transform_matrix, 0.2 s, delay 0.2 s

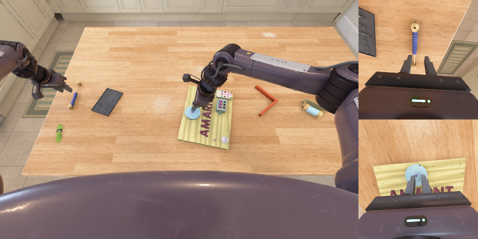R 517 -69 70, 5 25 -97, 98 -21 0, 16. L 608 548 67, 26 -1 -97, 0 100 -1, 32. Base. Head 0 62. Camera 121 2 686, 46 0 -89, 0 -100 0
right matrix: 0.200 0.978 0.052 0.517 0.945 -0.206 0.254 -0.069 0.259 -0.002 -0.966 0.070; gripper: 0.016
left matrix: -0.966 0.002 0.259 0.608 0.000 1.000 -0.007 0.548 -0.259 -0.007 -0.966 0.067; gripper: 0.032
base: 0.000 0.000 0.000
head: -0.001 1.082

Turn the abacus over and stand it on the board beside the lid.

right matrix: 0.200 0.979 0.052 0.517 0.945 -0.206 0.255 -0.069 0.260 -0.002 -0.965 0.070
left matrix: -0.966 0.001 0.260 0.607 0.000 1.000 -0.005 0.547 -0.260 -0.005 -0.966 0.065
head: 0.000 1.080
